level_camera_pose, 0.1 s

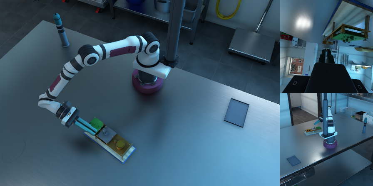R -205 1018 509, 83 37 -42, 44 3 90, 6. Camera 1128, 0 82 58, 100 0 0
R449755377583537458544503590006

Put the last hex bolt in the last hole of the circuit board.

R441755384581531450552501585000
